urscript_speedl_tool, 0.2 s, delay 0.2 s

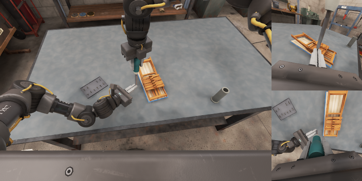R 3 417 391, -1 100 1, 86 0 51, 35. L -7 579 386, 69 18 70, 71 0 -70, 2. Base. Head 0 58. Camera 675, 0 85 53, 100 0 0

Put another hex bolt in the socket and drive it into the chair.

speedl(in_tool([-0.003, 0.001, -0.005, 0.00, 0.00, 0.00]), a=5) # right
rq_move(255) # right
speedl(in_tool([0.018, -0.001, 0.003, 0.00, 0.34, 0.00]), a=5) # left
rq_move(255) # left
set_base([0.000, 0.000, 0.00])
set_head([0.00, 0.00])
